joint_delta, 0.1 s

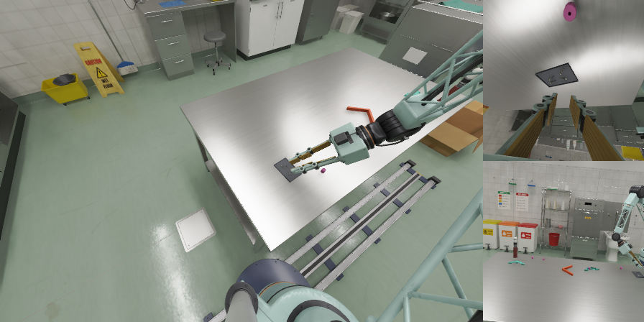R joints -10 40 125 50 59 -164, 474 300 88, -49 58 -65, -77 -64 0, 36. Torso joints 8. Base. Head 38 56. Camera 36 254 666, 44 35 -83, 62 -79 0

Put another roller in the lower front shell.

R500501500501499499500
